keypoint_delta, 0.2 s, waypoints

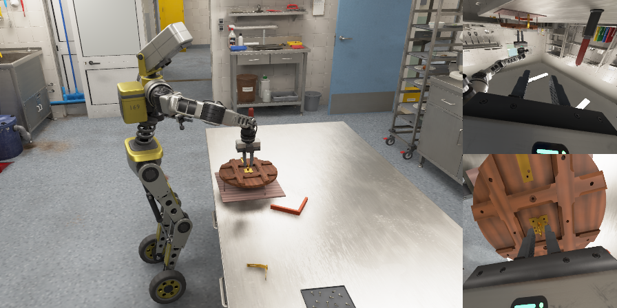R 69 810 1635, 1 100 1, 99 -1 17, 21. L -239 776 2195, 69 -7 -72, 70 -16 69, 40. Base. Camera 926, -1 42 91, 100 1 0

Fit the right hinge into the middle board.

R499469502500501499500501502 L500500500 B500500500
